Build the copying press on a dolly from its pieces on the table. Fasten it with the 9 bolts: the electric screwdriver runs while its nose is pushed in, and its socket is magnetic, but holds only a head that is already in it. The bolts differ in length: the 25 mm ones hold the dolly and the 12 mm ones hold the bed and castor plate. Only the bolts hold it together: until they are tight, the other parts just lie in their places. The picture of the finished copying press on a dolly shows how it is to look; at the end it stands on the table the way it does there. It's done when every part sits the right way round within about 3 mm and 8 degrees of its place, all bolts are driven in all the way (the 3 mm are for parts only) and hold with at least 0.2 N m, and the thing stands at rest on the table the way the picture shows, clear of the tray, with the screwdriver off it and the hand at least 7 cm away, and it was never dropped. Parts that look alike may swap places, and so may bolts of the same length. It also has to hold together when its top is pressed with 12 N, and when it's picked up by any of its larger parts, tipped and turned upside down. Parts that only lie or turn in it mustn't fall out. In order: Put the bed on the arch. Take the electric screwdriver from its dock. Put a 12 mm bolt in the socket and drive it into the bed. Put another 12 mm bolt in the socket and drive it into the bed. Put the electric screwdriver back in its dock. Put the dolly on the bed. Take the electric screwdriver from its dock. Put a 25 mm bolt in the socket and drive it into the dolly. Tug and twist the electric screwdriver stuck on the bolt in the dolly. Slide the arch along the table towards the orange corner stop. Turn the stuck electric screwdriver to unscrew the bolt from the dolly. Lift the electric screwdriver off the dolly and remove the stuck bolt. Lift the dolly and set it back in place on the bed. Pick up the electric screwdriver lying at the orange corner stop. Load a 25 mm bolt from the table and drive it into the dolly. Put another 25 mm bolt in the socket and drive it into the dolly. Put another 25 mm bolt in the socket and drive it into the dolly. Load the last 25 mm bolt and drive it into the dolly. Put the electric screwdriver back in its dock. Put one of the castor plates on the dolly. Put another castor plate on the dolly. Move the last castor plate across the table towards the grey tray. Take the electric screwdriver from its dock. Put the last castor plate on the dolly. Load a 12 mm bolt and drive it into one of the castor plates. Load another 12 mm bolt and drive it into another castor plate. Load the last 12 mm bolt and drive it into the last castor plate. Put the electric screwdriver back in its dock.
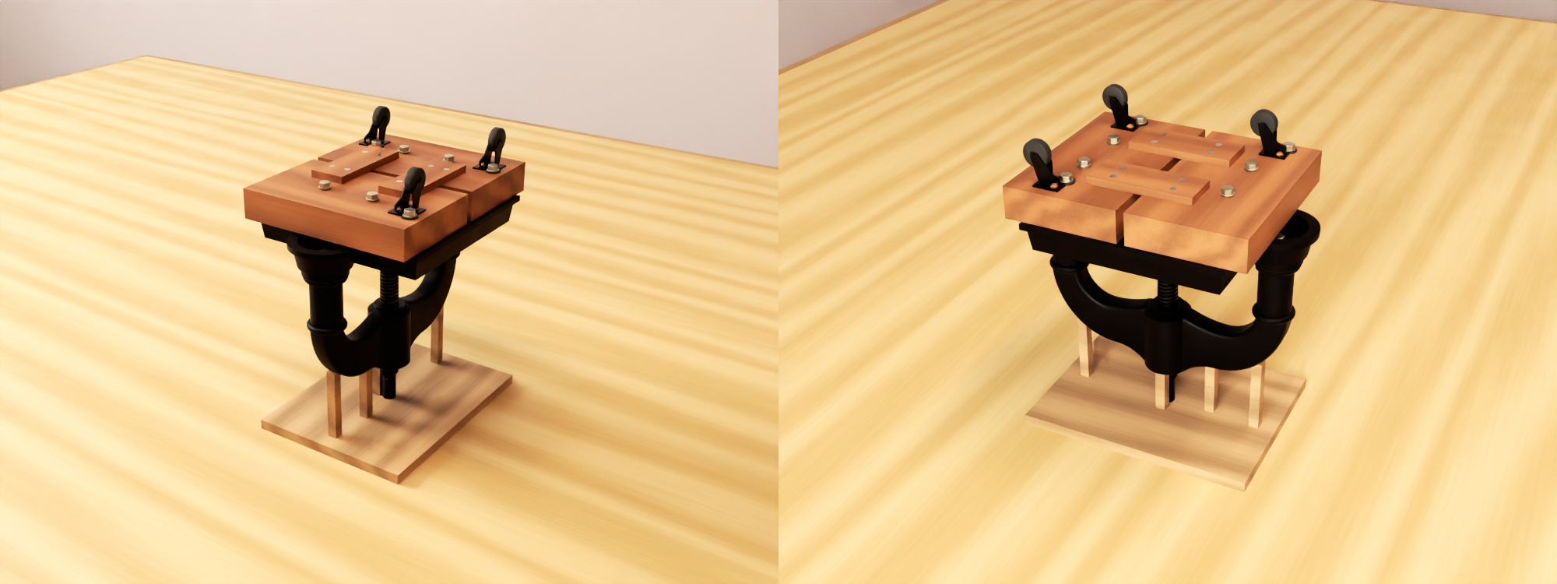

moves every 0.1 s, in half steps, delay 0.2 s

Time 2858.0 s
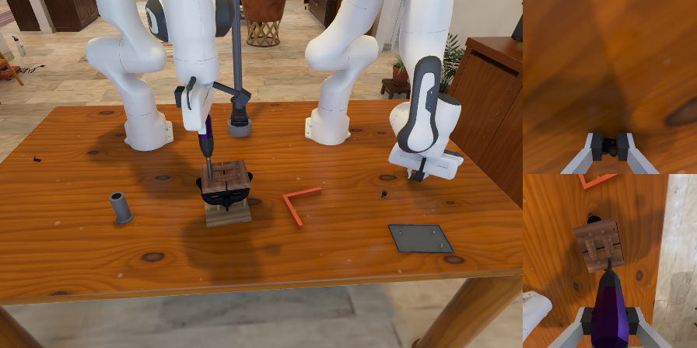C539 R469587405500600500497500400032e404499500 L634662449500600499413500548015e588514473

hold
hold
hold
hold
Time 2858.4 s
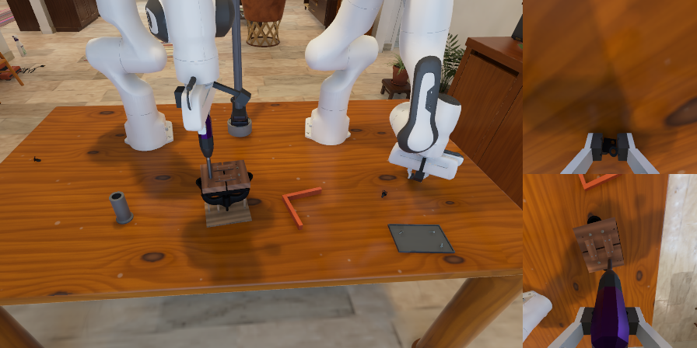C539 R469587405500600500497500400032e404499500 L634662449500600499413500548015e588514473

hold
hold
hold
hold
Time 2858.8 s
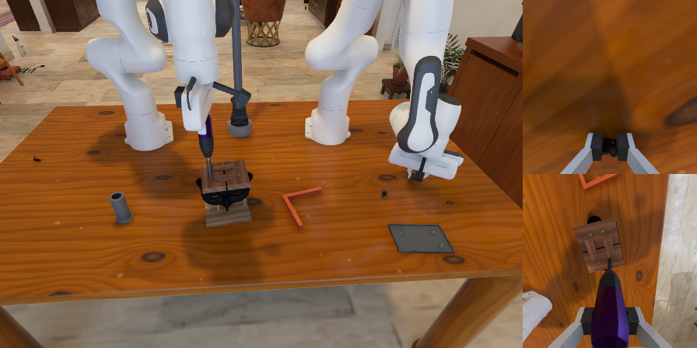C539 R469587405500600500497500400032e404499500 L634662449500600499413500548015e588514473

hold
hold
hold
hold
